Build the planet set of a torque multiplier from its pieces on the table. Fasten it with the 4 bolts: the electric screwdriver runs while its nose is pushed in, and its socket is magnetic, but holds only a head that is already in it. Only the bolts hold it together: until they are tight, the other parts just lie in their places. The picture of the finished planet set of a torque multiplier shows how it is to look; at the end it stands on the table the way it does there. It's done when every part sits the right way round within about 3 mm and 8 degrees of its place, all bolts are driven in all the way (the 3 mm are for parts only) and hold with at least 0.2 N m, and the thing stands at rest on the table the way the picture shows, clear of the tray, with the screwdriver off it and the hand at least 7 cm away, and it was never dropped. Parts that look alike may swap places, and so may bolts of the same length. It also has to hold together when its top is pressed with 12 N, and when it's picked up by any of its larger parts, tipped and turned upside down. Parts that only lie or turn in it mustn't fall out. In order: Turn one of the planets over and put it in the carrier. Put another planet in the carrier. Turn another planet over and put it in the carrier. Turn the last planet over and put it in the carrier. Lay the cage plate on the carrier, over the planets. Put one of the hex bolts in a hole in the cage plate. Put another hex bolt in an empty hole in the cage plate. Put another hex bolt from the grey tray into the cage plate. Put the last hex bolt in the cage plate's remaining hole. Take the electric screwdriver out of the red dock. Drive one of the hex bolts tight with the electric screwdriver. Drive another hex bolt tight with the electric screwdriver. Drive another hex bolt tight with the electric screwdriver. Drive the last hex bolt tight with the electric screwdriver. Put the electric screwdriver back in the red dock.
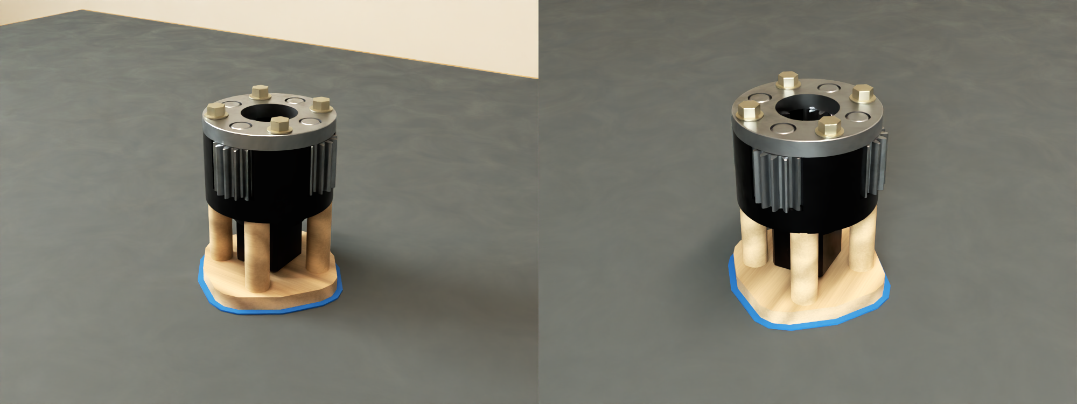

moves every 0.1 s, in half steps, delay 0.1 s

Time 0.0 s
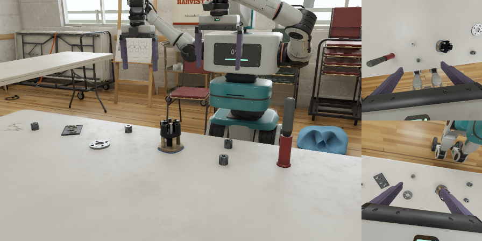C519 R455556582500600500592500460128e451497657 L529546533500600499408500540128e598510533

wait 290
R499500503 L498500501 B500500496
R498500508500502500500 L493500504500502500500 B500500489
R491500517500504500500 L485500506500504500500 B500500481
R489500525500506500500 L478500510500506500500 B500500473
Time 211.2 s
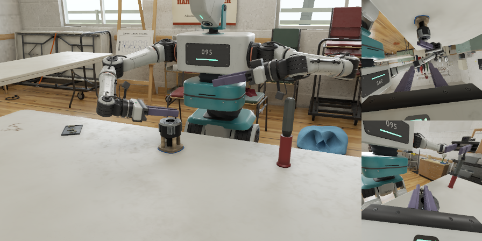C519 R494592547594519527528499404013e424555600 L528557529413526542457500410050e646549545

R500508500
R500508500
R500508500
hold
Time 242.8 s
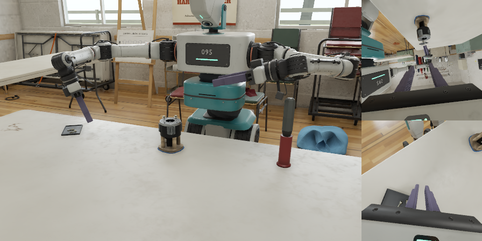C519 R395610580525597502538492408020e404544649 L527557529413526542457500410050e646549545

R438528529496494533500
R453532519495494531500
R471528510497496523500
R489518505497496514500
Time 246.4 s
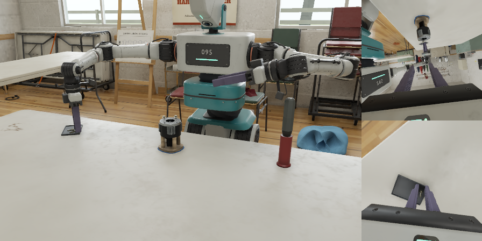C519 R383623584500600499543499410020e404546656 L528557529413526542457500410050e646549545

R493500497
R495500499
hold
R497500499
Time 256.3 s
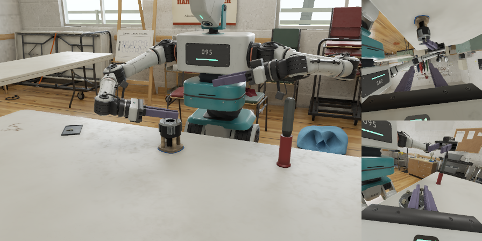C519 R494590535598519511511501401013e425565602 L528557529413526542457500410050e646549545

R500512500
R500512500
R500512500
R500510500
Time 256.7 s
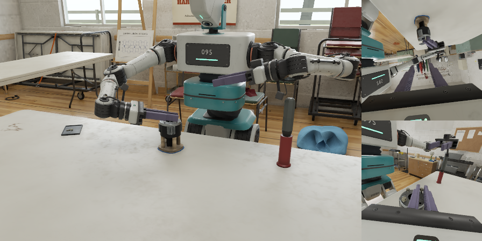C519 R494592535598518511511502401013e426566601 L528557529413526542457500410050e646549545

R500506500
hold
hold
R500500500
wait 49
R500500500500500500514
R500500500500500500510
hold
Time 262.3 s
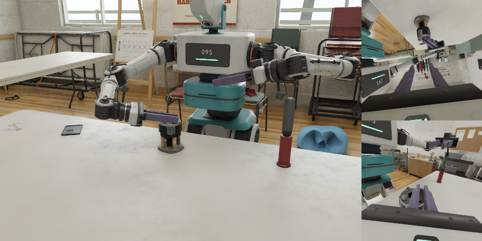C519 R494593535598519511511502401013e426567601 L528557529413526542457500410050e646549545

hold
hold
R497496499
R491490501
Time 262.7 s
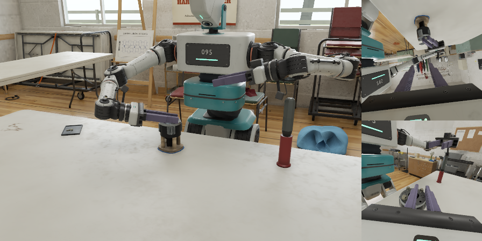C519 R494593535598519511511502401023e426567601 L528557529413526542457500410050e646549545

R479480504500500504500
R466470509500500512500
R451466516499500517500
R439466523501500521500e464448529
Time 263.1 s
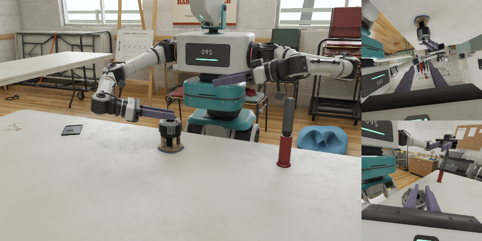C519 R488588537596524511511502401023e422561604 L528557529413526542457500410050e646549545

R424470532501502525500 Le501498502
R415476538501502528500e467450541
R413490539499500526500
R416508539499500526500
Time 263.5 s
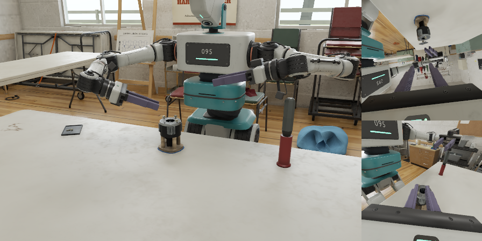C519 R473582543591540510509504400023e415551611 L528556529413526541457500410050e646548545

R416516539501500528500
R417524544501500528500
R419528540501502528500
R420528537501502528500
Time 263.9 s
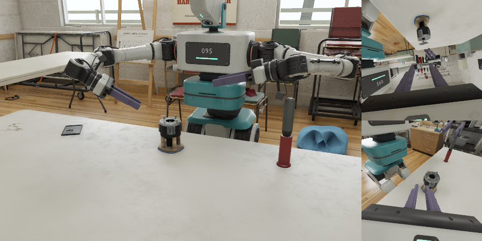C519 R452586553580560509507505400023e409546622 L528557529413526542457500410050e646549545

R418532538501500528500e487480536
R415534540499500529500
R413530539499502529500
R415526538499502526500
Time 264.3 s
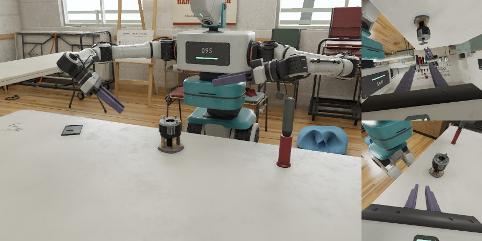C519 R434593562565575507504506400023e407543631 L528557529413526542457500410050e646548545

R420528537499502526500
R421530536499502526500
R419530536498502527500
R414530536499504529500
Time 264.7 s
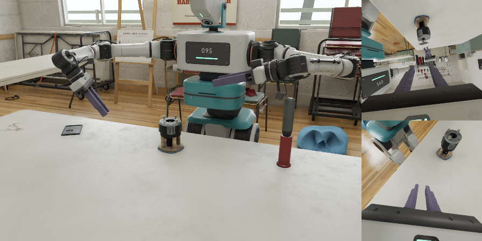C519 R418599569552585506501506400023e405542636 L528557529413526542457500410050e646548545

R412530537499504529500
R414528536498502527500
R412530540498502527500
R412534544499504529500
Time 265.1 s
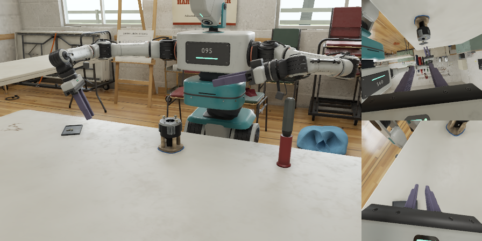C519 R399605577533594503498504400023e404542644 L528557529413526542457500410050e646548545

R421534539499504529500
R433532532498504527500
R449532524497502525500
R465534516497502523500
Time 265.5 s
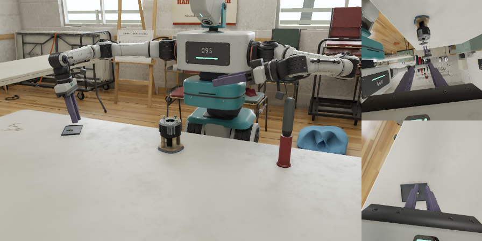C519 R380613586511599501494501400023e404543654 L528557529413526542457500410050e646548545

R482526509498502515500
R493516504499502510500
hold
R500502500
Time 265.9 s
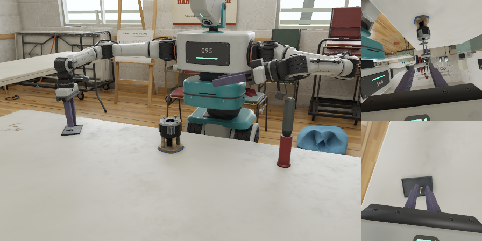C519 R376618588500600500493500400023e404544657 L528557529413526542457500410050e646548545

hold
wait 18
R500504500
R500510500
R500518500
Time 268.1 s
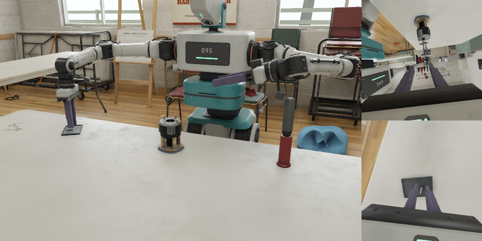C519 R376618588500600500493500400023e404544657 L528557529413526542457500410050e646548545

R500522500
R500518500
R500512500
R500508500
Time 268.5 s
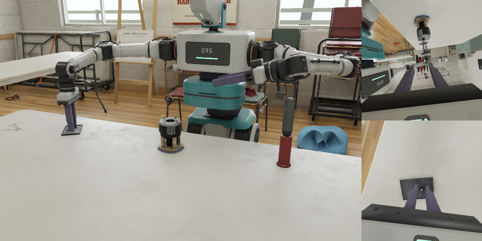C519 R376622588500600500493500400023e404545657 L527557529413526542457500410050e646548545

hold
hold
R500498500500498500477
hold
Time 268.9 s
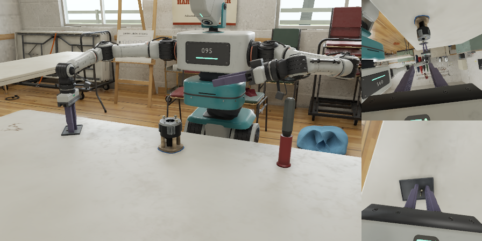C519 R376623588500600500493500400023e404545657 L528557529413526542457500410050e646548545

hold
hold
hold
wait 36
R500494500499500498500 L506500499496500500520
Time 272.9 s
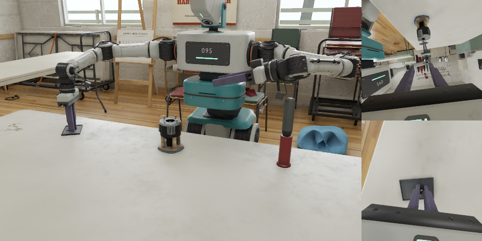C519 R376623588500600500494500400013e404545657 L528557529413526542457500410050e646548545

R502484499500500496500 L518498499485500502500
R507474496499500491500 L533498496472502503500
R514464489500500484500 L548500494457506503500
R531458481499500479500 L566502493442508505500
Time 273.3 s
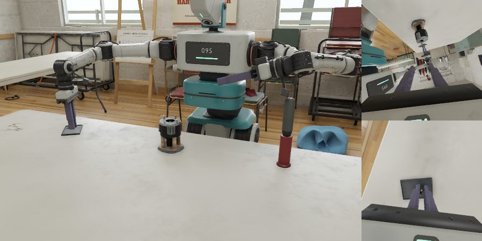C519 R378618587507600499494499400013e404545655 L534556528413533537456481413069e650546550

R552458471499500475500 L581500491429512506500
R570464465499500472500 L588500491424516502500
R579470461499500472500 L584500488425518499500
R584476458498500473500 L583500490426522498500
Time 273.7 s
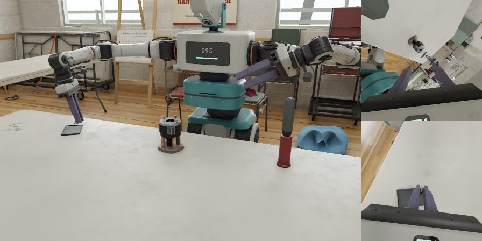C519 R390611580524597498493500400013e404544651 L551556526415546525450442436070e658542561

R588476456497500472500 L585500490426524494500
R590476455498500471500e502500468 L589502488425528492500
R590476455498500471500 L590502490425532489500
R586476457498500471500 L582506485428532485500
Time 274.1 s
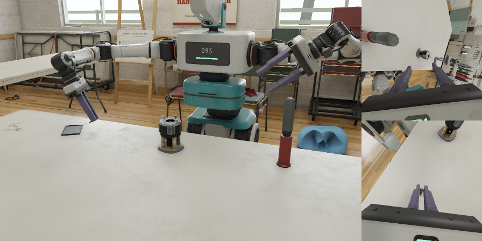C519 R412605569546589497494500400013e404544642 L573557524422562508438422496070e665538577

R584476461497500472500 L570514476433532482500
R583472459497500472500 L556528466435536481500e504508514
R584472458499500472500 L545542454434538477500
R583472456499500472500 L534552449437540473500
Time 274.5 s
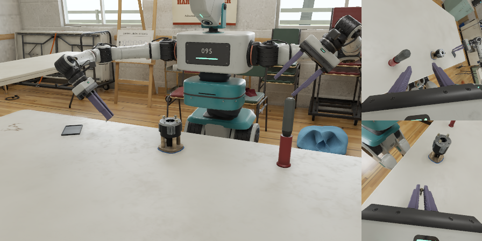C519 R428600561562578496494500400013e405546637 L585561518431572495434439543070e666539582

R582474457497500472500e509508469 L527554448441540473500
R582476457497500472500 L517550455446540472500e500504496
R586476457497500472500e511516468 L507544465450536472500
R590474455497502472500 L499534475459530476500
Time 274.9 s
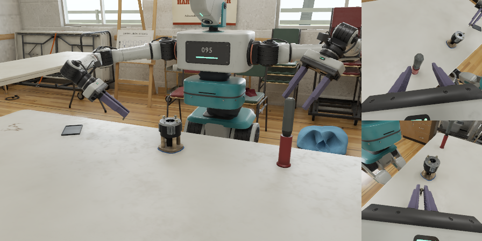C519 R447594552577564496494500400013e407549630 L590573507443580481445480581070e666539582

R590468455497502472500 L496518486473520483500
R587474459498500471500 L497510495485510490500
R583476459498500473500 L497504499493504497500
R578480459498500473500
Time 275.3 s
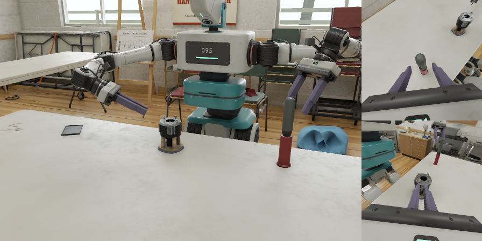C519 R469587541590543494494500400013e412555620 L589577505449582473455501589070e666539582

R574486464498500473500
R561494470498502473500e519530474
R541504479497502476500
R521512488499500482500
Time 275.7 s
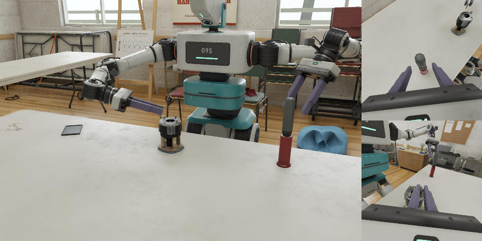C519 R482586535597525494494499400013e416562613 L589577505449582474455501589070e666539582

R506514494500500488500
R502512499500500493500
hold
hold
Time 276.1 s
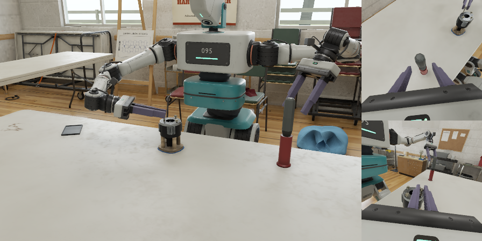C519 R483588534598519494494500400013e418566612 L589577505449582474455501589070e666539582

hold
hold
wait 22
R500502500
R501504502
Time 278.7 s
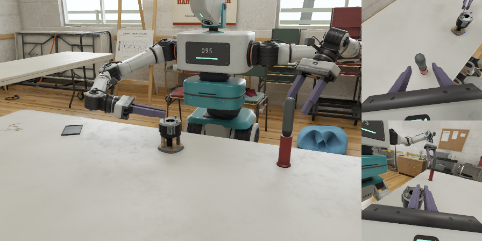C519 R483588534598519494494500400013e418565612 L589577505449582474455501589070e666539582

R501506502502500499500
R500508500
R500510500
R500512500
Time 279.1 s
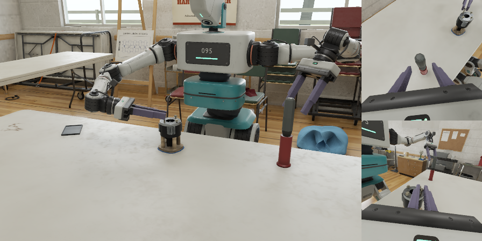C519 R483590534598518494494501400013e418566612 L589577505449582474455501589070e666539582

R500512500
R500510500
R500510500
R500508500
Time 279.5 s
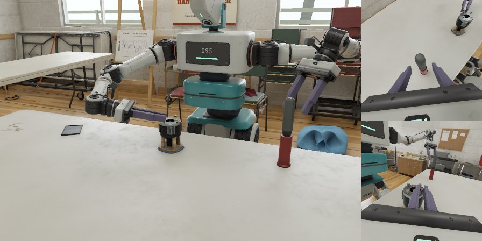C519 R483592534598518494494501400013e419567612 L589577505449582474455501589070e666539582

R500508500
hold
R500502500
hold
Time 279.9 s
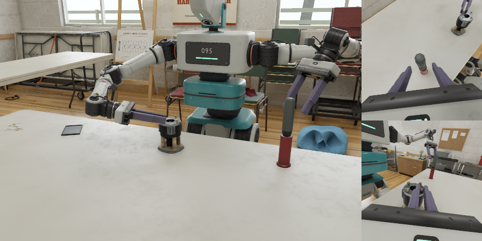C519 R483593534598519494494501400013e419568612 L589577505449582474455501589070e666539582

hold
hold
hold
hold
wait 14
